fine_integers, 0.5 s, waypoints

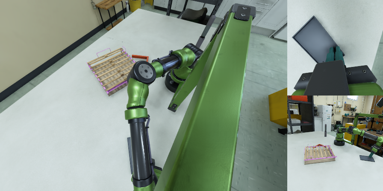R -33 485 21, 6 -25 -97, -97 -23 0, 8. Camera 12 444 528, 23 -41 -88, -87 -49 0
-3311,48464,2068,23235,-18432,3061,788

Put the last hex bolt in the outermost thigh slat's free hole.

-3343,48495,1899,23232,-18441,3064,487
